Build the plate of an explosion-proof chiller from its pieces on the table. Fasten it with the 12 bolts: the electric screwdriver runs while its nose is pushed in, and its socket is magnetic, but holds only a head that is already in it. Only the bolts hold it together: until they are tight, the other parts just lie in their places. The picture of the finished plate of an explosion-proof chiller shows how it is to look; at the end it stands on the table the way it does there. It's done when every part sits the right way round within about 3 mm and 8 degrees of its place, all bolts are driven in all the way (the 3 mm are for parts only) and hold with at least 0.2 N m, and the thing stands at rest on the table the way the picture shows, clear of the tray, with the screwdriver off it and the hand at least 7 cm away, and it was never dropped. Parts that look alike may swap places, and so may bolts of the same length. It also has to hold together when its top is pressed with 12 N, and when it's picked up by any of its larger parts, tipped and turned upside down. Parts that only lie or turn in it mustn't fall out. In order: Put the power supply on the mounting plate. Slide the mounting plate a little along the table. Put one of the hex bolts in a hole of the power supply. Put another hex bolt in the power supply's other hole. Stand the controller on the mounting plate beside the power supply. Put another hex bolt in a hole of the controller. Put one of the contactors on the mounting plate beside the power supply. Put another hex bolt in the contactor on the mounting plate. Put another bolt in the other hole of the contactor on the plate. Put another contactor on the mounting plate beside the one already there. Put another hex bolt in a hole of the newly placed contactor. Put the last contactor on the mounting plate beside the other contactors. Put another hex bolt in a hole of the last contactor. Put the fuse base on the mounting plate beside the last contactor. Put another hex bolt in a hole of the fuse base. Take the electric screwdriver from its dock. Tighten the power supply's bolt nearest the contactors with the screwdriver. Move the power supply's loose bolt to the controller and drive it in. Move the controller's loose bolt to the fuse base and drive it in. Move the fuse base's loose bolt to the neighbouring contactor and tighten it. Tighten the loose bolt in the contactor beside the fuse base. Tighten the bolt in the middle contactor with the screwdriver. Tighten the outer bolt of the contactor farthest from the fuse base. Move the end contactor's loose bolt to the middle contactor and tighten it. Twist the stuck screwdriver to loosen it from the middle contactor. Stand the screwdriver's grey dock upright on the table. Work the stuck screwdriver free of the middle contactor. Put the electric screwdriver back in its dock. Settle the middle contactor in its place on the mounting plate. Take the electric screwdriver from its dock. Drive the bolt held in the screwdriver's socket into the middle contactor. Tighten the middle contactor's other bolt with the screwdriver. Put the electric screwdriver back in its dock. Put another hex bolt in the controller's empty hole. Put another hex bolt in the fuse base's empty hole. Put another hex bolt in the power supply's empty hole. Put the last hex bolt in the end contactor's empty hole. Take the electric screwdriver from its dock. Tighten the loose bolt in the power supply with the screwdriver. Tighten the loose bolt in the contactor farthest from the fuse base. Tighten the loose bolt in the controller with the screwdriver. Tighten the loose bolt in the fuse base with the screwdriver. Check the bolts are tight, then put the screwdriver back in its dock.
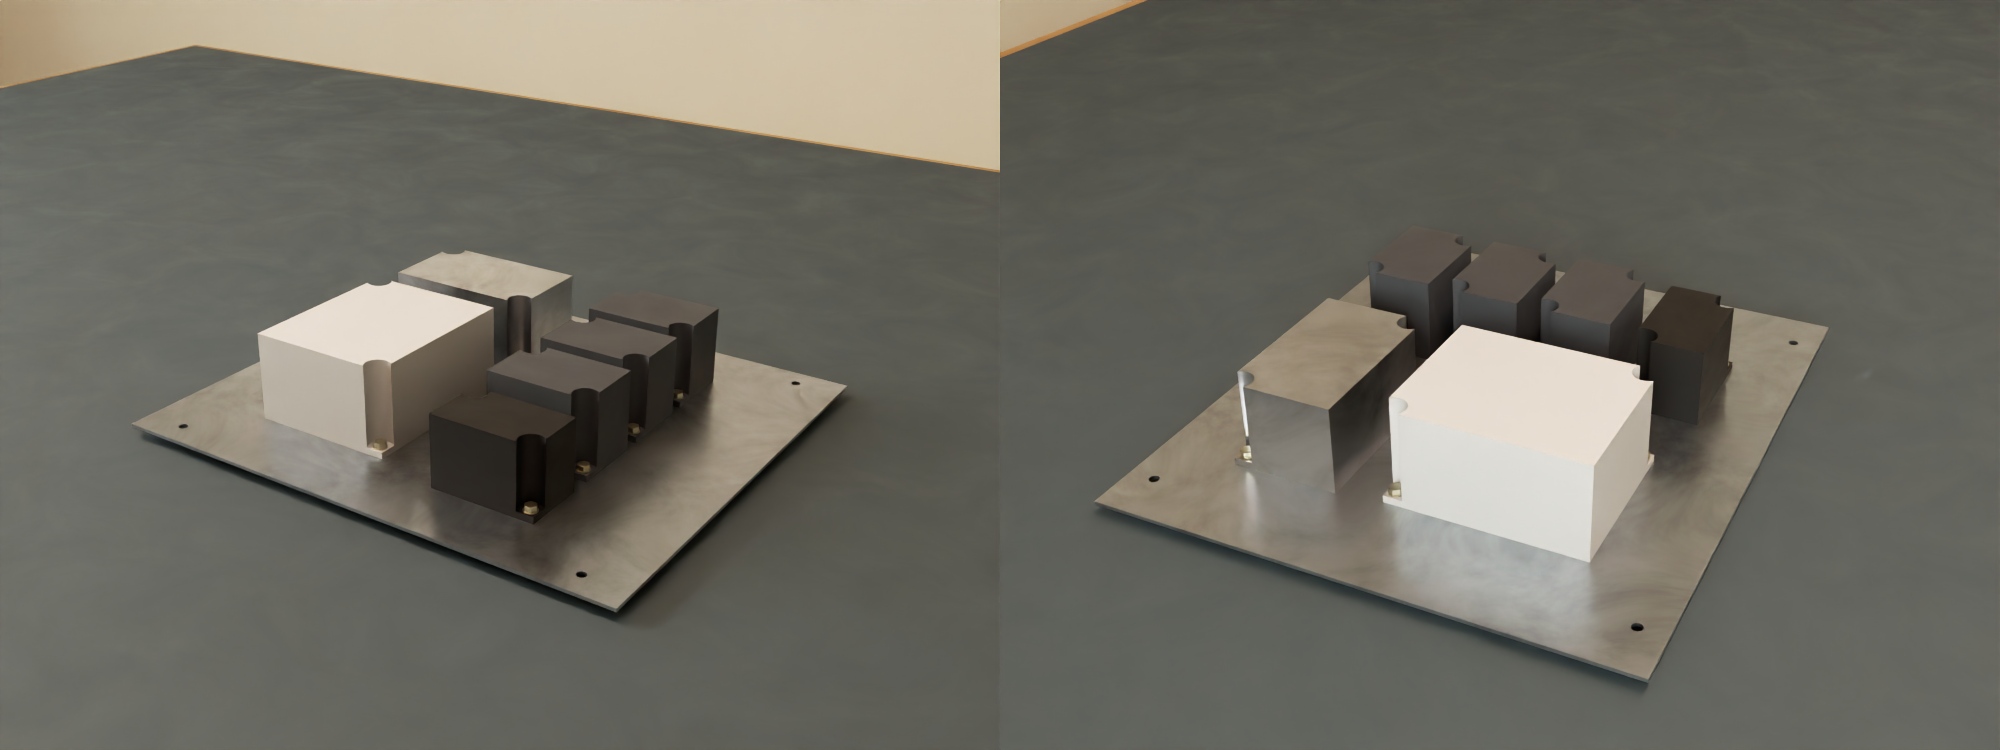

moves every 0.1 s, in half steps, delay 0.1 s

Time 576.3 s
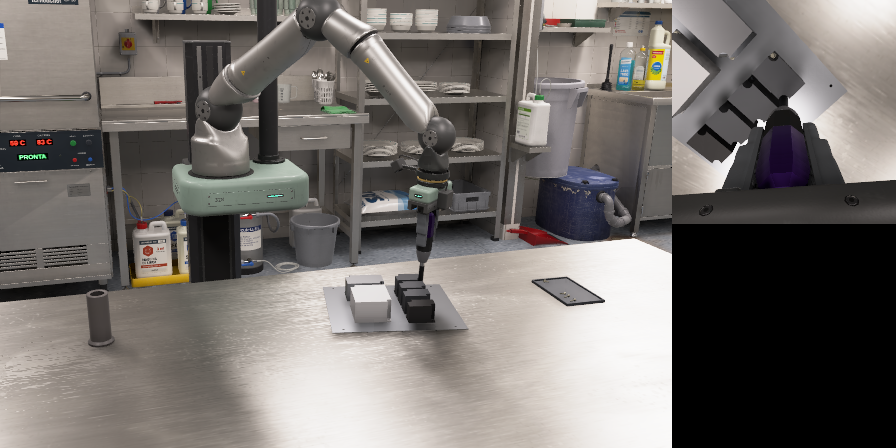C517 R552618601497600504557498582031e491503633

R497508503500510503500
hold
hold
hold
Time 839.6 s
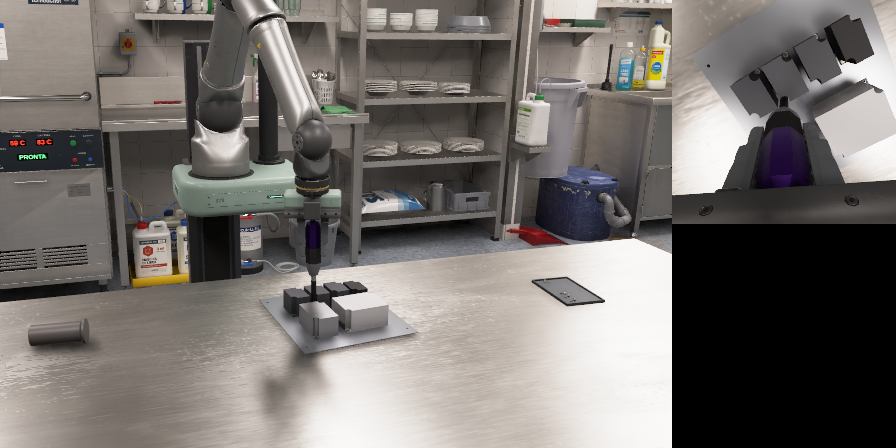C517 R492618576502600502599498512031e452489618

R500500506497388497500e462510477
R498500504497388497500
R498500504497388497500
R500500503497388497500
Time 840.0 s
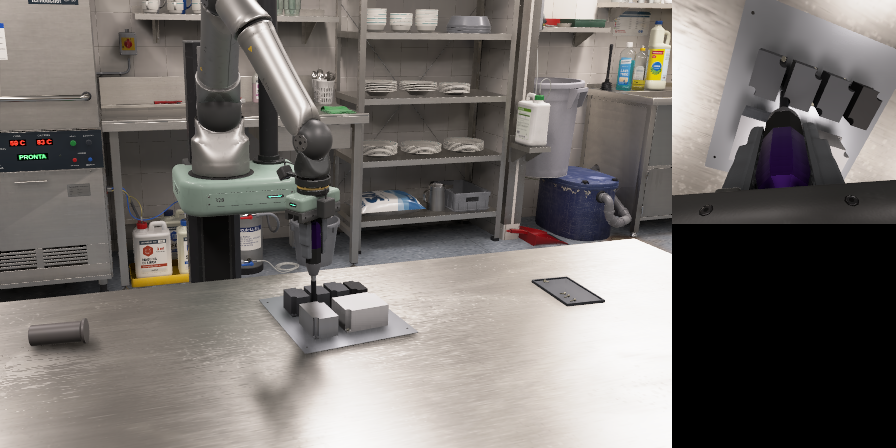C517 R492618578503600503556496583031e443491613

R500500503497388497500
R498500501496388498500
R498500501496388498500
R498500501496388498500e462524477
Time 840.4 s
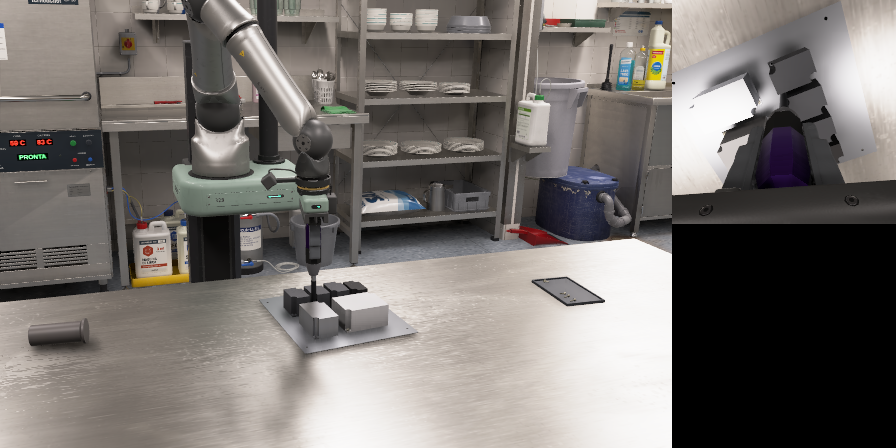C517 R491618579503600504474497597031e436495609

R500500500496388498500
R500500500496388498500
R500500500496388498500
R499500498496396498500
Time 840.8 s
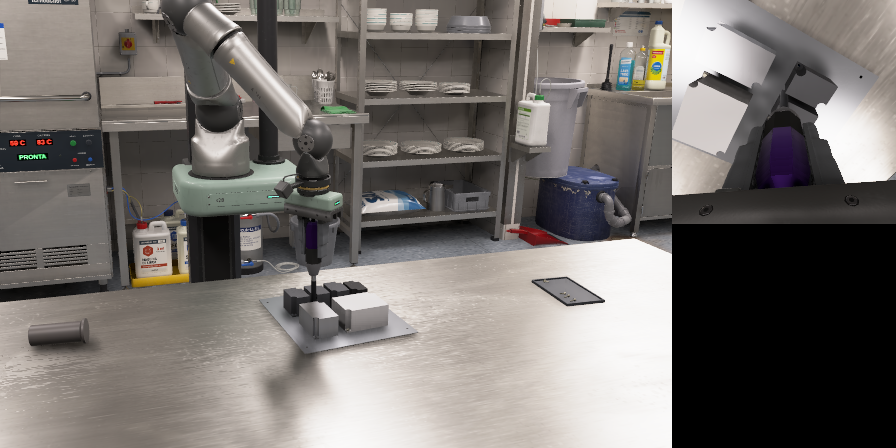C517 R489618579501600505410499543031e427500603

R499500498496438498500
R500500497497480500500
hold
hold
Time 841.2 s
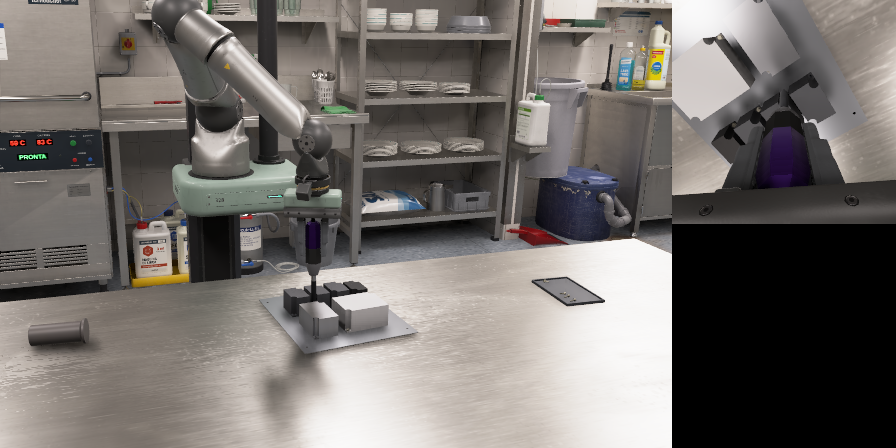C517 R488618579501600505400501505031e422504601

hold
hold
hold
hold
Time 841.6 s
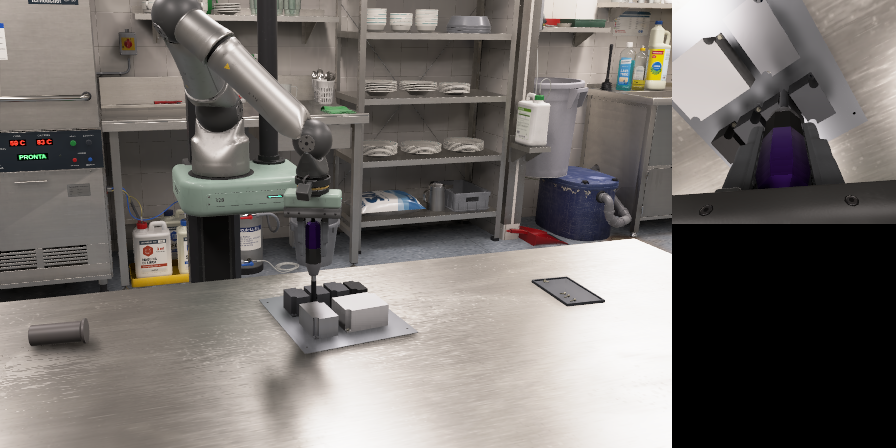C517 R488618579501600505400501505031e422504601

hold
hold
hold
hold
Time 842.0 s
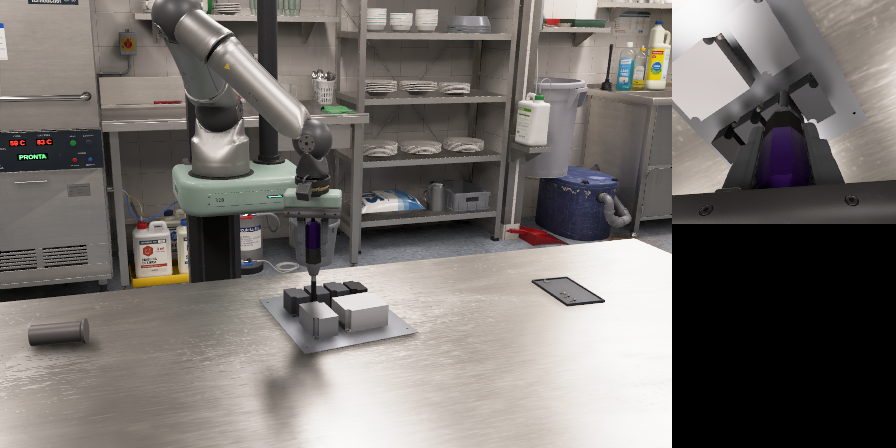C517 R488618579501600505400501505031e422504601

hold
hold
hold
hold
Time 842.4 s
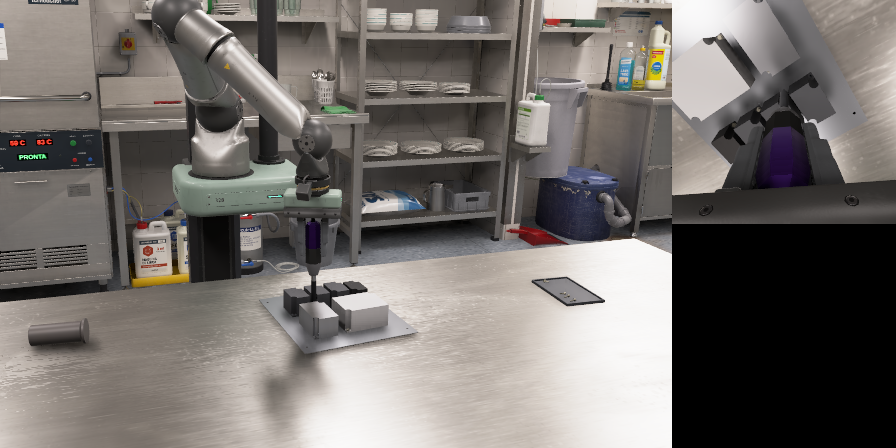C517 R488618579501600505400501506031e422504601

hold
hold
hold
hold
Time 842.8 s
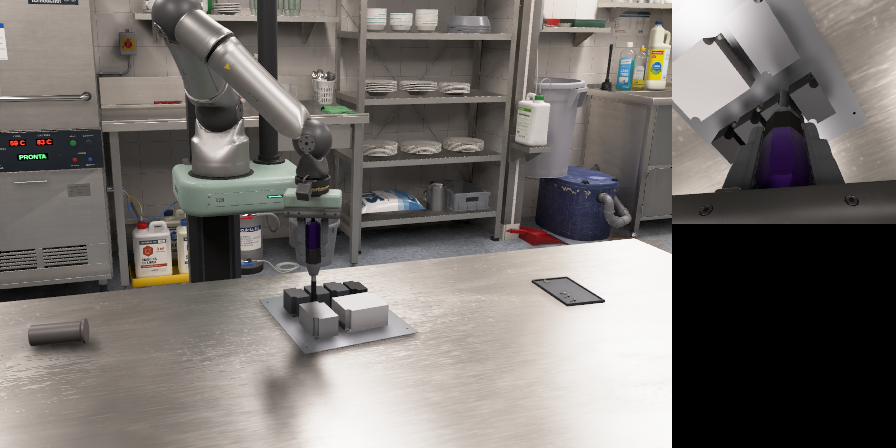C517 R488618579501600505400501506031e423504601

hold
hold
hold
hold
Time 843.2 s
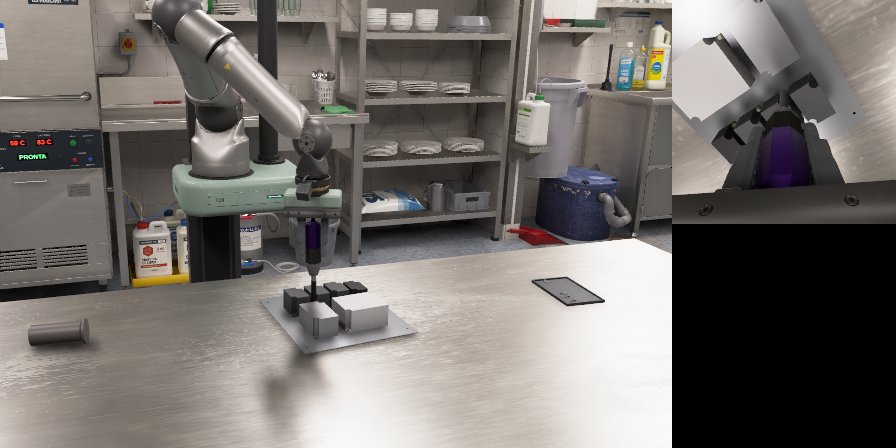C517 R488618579501600505400501506031e423504601

hold
hold
hold
hold
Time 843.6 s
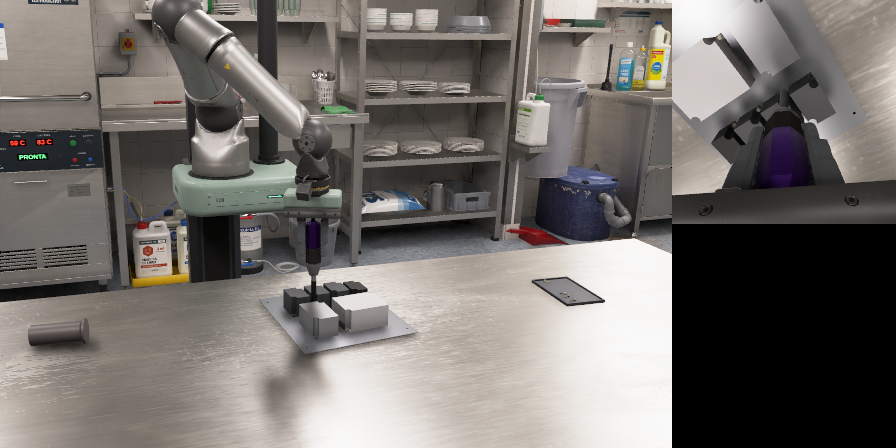C517 R488618579501600505400501506031e423504601

hold
hold
hold
hold
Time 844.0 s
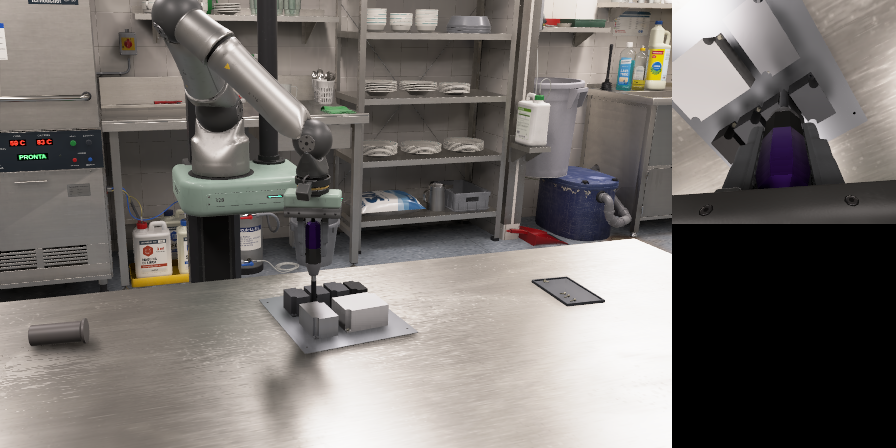C517 R488618579501600505400501506031e423504601

hold
hold
hold
hold
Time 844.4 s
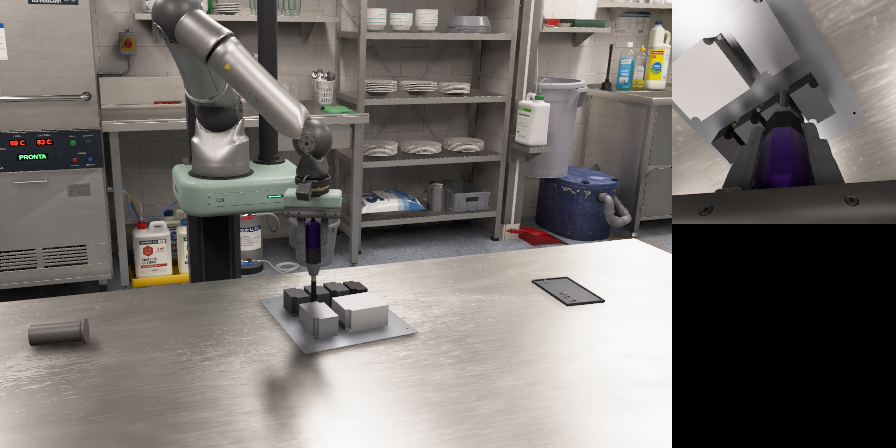C517 R488618579501600505400501506031e423504601

hold
hold
hold
hold
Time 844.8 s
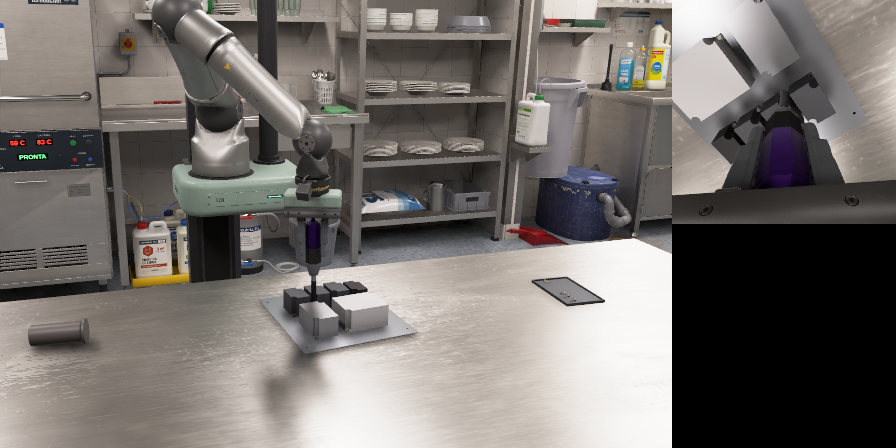C517 R488618579501600505400501506031e423504601

hold
hold
hold
hold
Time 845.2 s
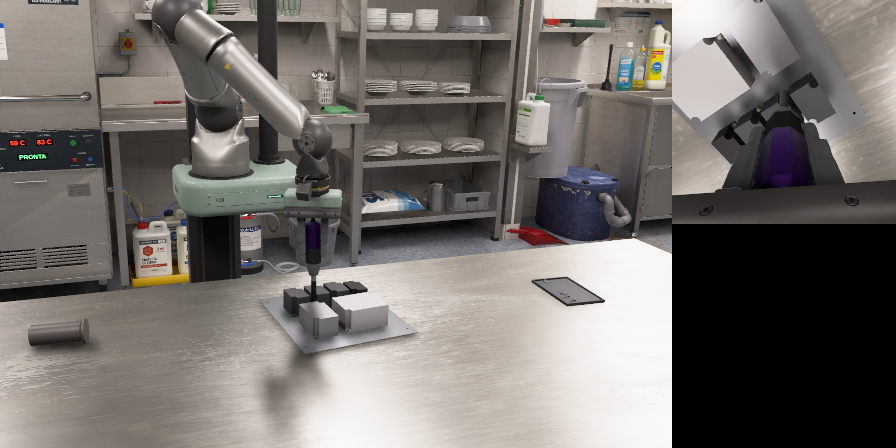C517 R488618579501600505400501506031e423504601

hold
hold
hold
hold
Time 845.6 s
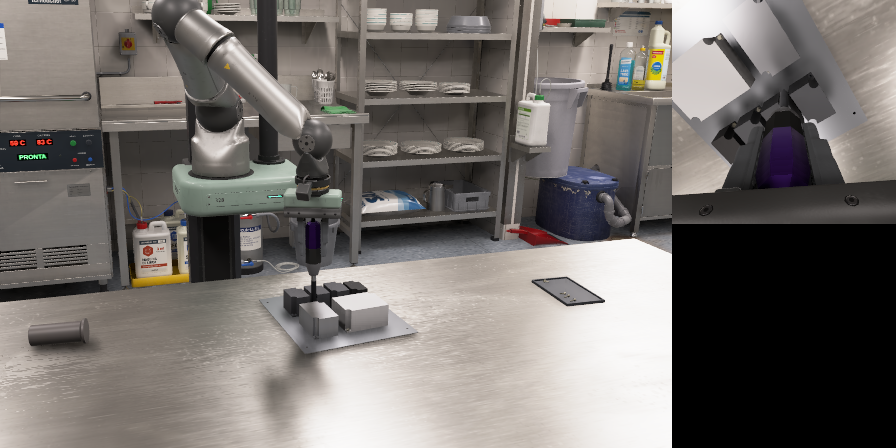C517 R488618579501600505400501506031e423504601

hold
hold
hold
hold
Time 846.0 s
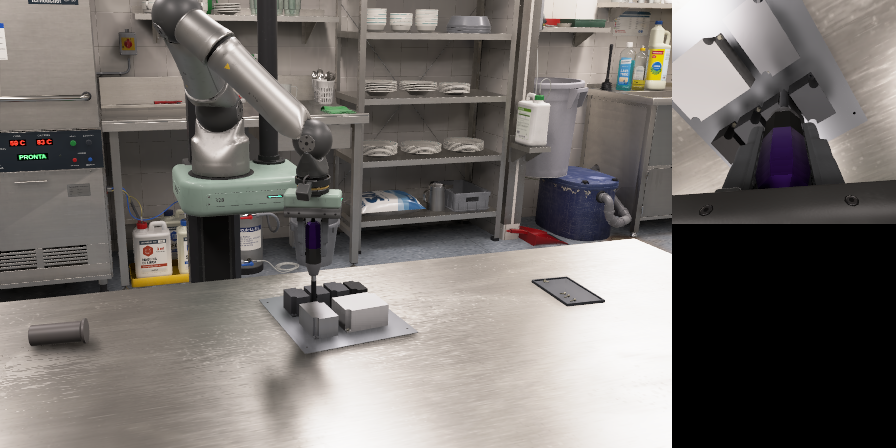C517 R488618579501600505400501506031e423504601

hold
hold
hold
hold
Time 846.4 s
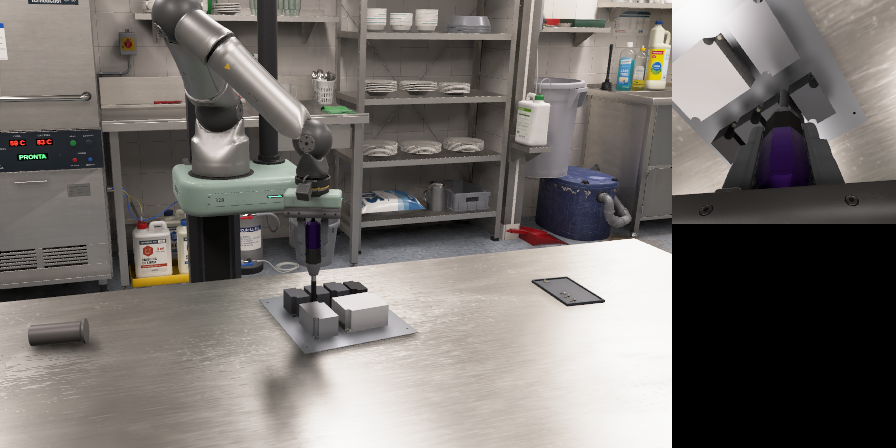C517 R488618579501600505400501506031e423504601

hold
hold
hold
hold
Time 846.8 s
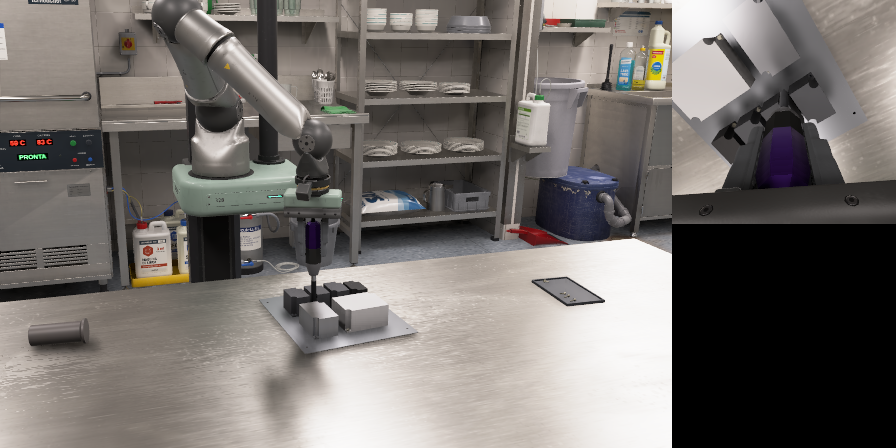C517 R488618579501600505400501506031e423504601

hold
hold
hold
hold
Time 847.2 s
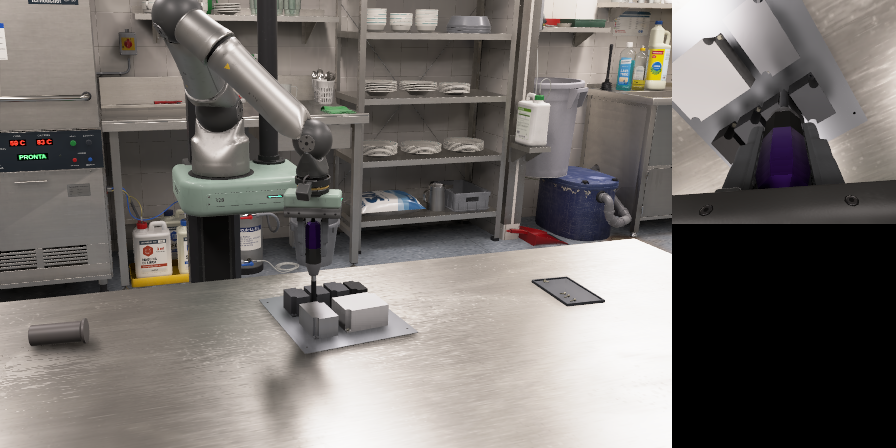C517 R488618579501600505400501506031e423504601

hold
hold
hold
hold
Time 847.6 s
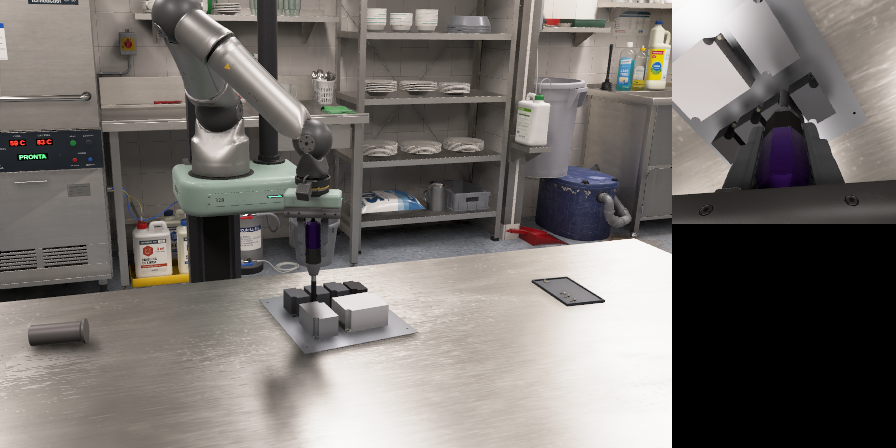C517 R488618579501600505400501506031e423504601

hold
hold
hold
hold
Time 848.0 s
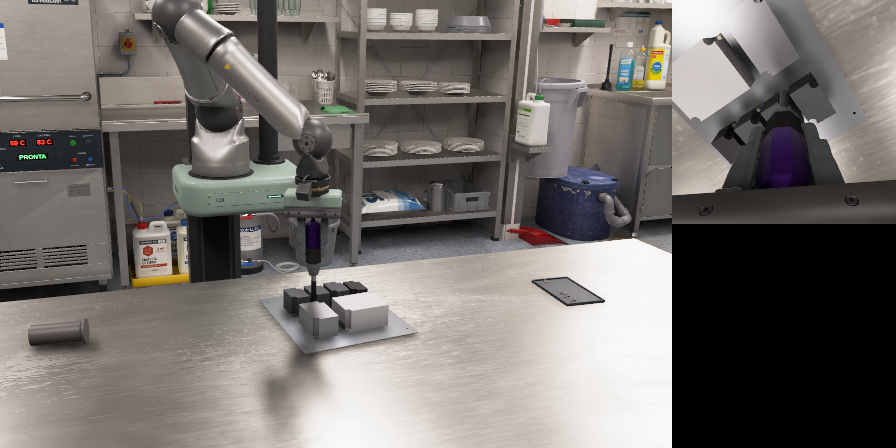C517 R488618579501600505400501506031e423504601

hold
hold
hold
hold
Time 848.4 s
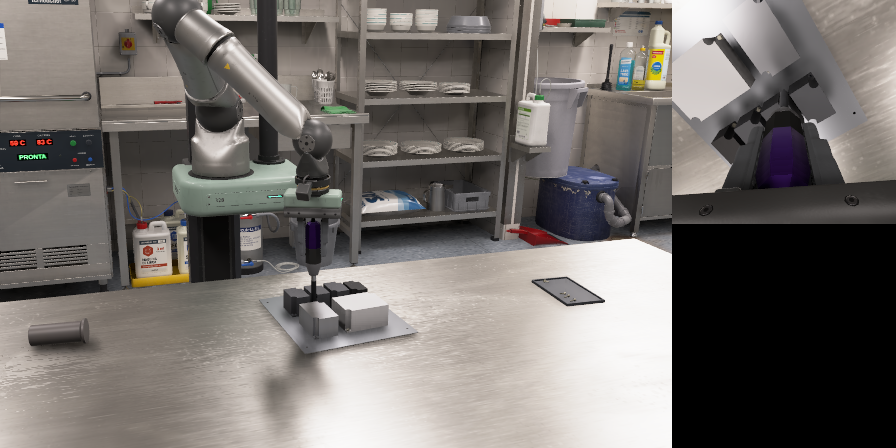C517 R488618579501600505400501506031e423504601

hold
hold
hold
hold
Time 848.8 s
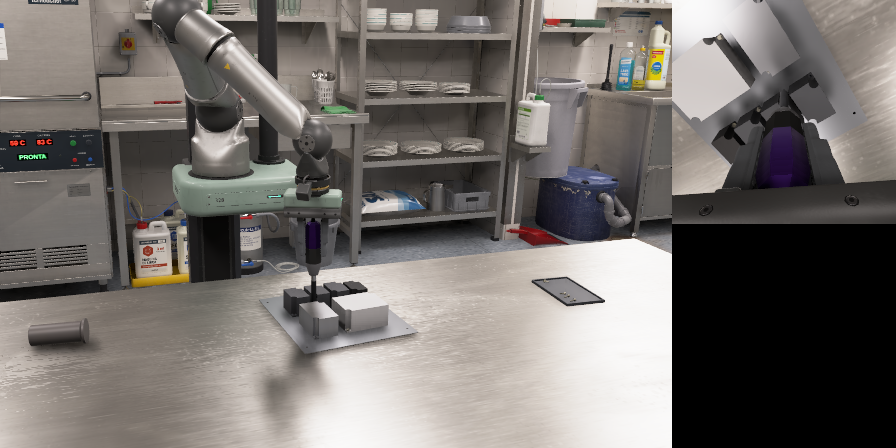C517 R488618578501600505400501506031e423504601

R502500499497500500531
hold
R500500500
hold
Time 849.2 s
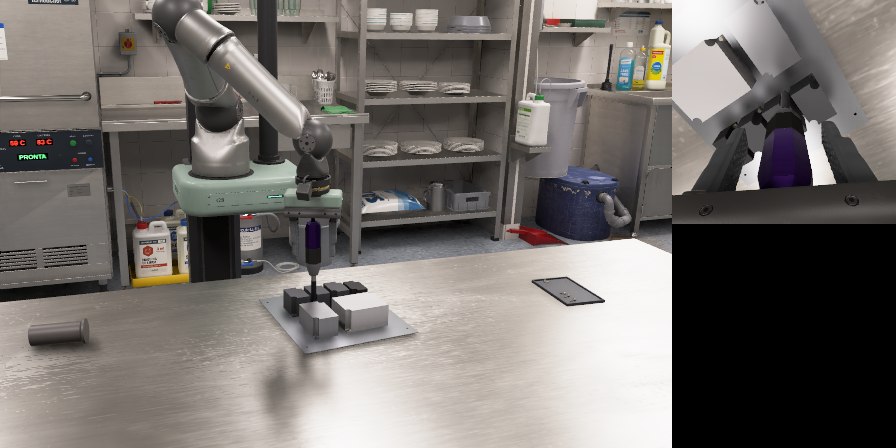C517 R488618578501600504400501506062e423504601

R500496500
R499478498
R499458498
R499438498
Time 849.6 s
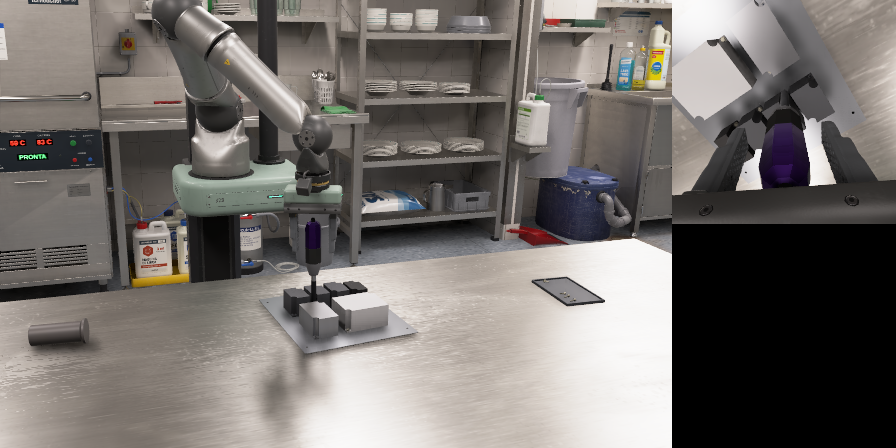C517 R488614578501600504400501506062e422502602

R500426497
R499422496e481470527
R499426496
R499438498
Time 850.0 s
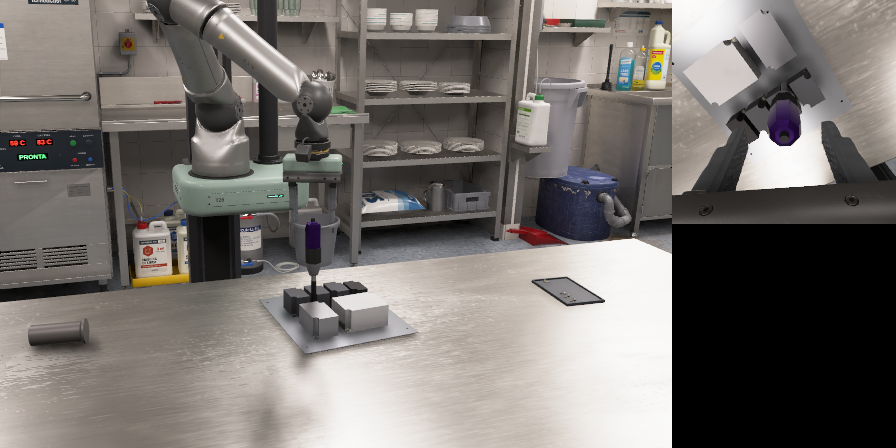C517 R488598577501600503400501506062e419495608

R501452502
R500476500
hold
R500500500
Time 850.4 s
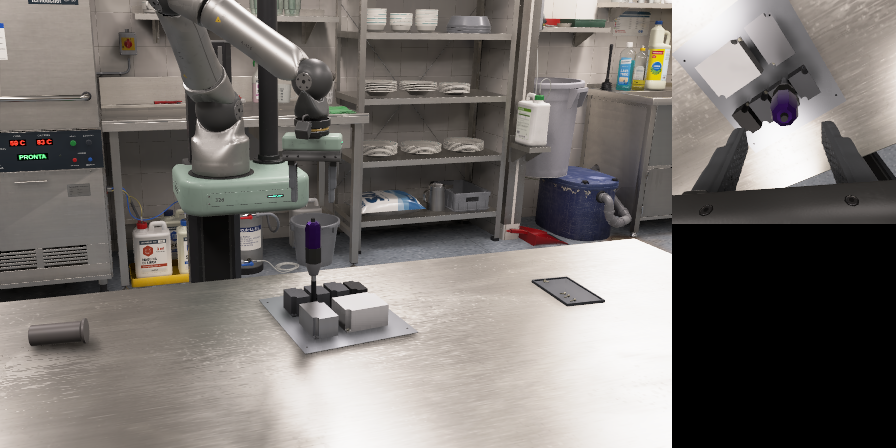C517 R488589577501600503400501506062e417491612

hold
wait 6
R500500500500500500523
R493502498498502501500
R481506496498506501500
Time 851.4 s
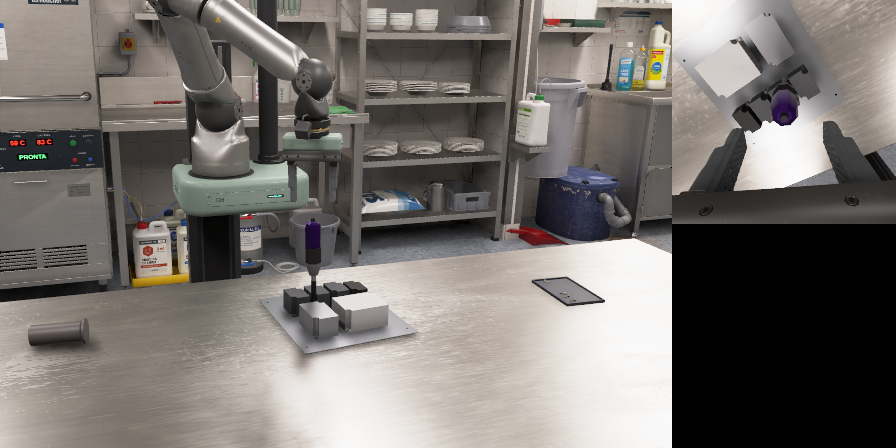C517 R488589577501600503400501506085e417491613

R460510490500512500500
R440516482500520500500
R427522478500526500500
R416526474500528500500e458502512
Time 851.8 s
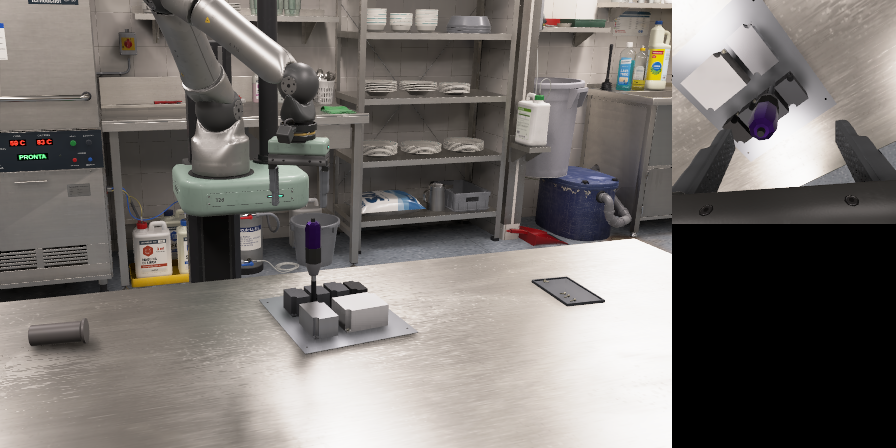C517 R479592575501600503401500515085e413490614

R407528474500530503500
R407528474500532503500
R408526475500530500500
R406524475500530500500
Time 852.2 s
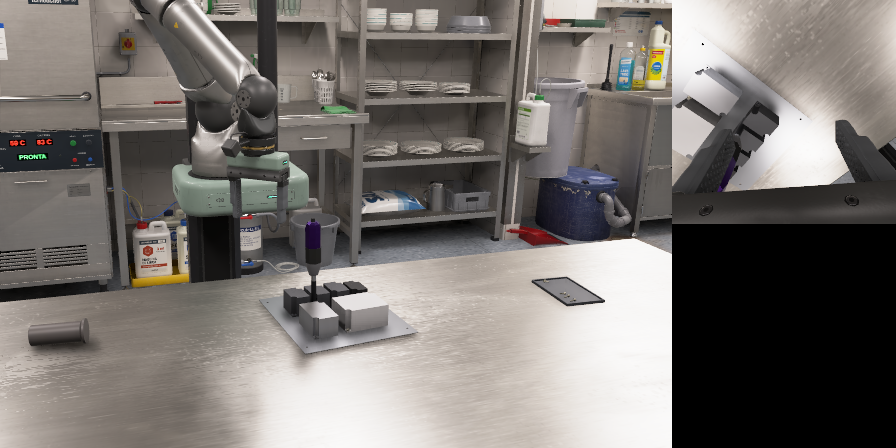C517 R460598570500600503407499538085e404490617

R407524474498530501500
R410526471498530501500e461512507
R409526472500532500500
R407526474500532500500
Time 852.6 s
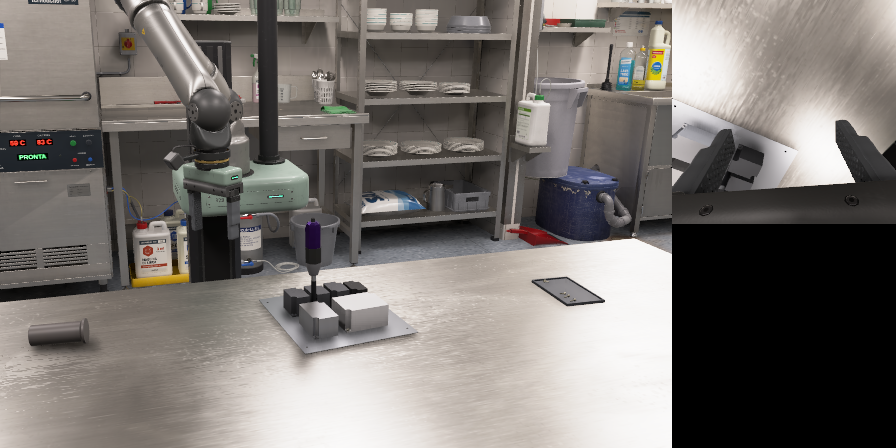C517 R440604565501600502419500558085e396492620

R408526475498530501500
R407526474498530501500
R406524472498530501500
R406524472501532502500
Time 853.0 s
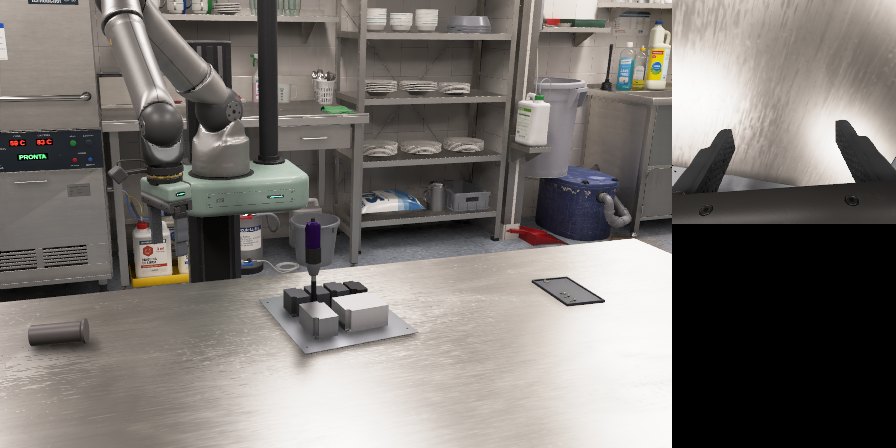C517 R419609559502600502435500576085e388495620

R409524472501532502500
R410526474498530501500e465530498
R411526475498530501500
R408528475498530501500
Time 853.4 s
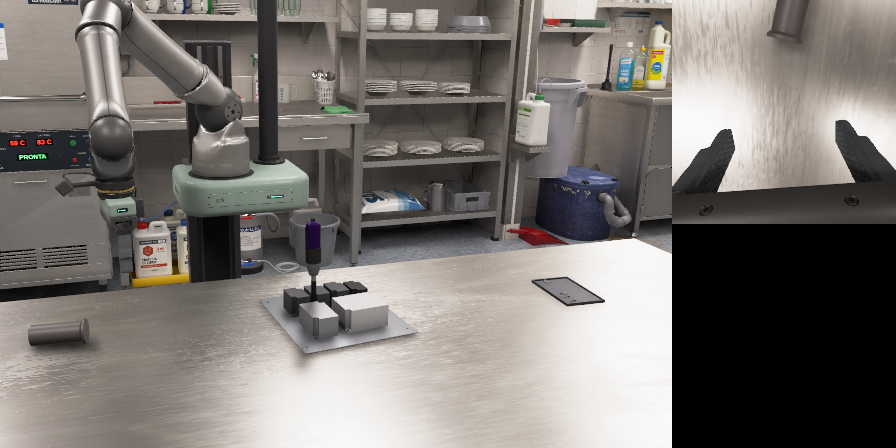C517 R399615553501600502455499589085e381501620

R416526474498528501500
R424522478500526500500
R440518482500520500500
R460512487498514501500
